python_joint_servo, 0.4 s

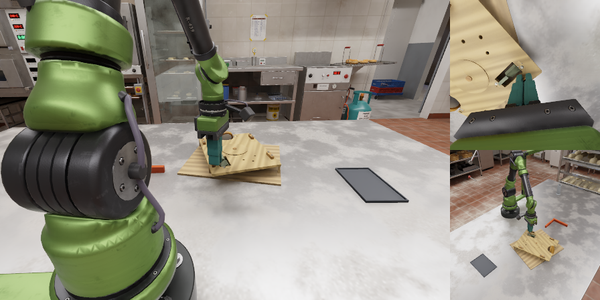R joints 10 18 -10 124 -7 45 -105, 315 -109 59, 0 0 -100, -94 34 0, 6. Camera -174 -122 314, 90 -2 -43, -3 -100 -1
arm.servo_j([0.177, 0.311, -0.175, 2.169, -0.118, 0.777, -1.840])
arm.gripper.move(0.006)

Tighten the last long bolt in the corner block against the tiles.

arm.servo_j([0.005, 0.316, -0.354, 2.182, -0.044, 0.776, -1.271])
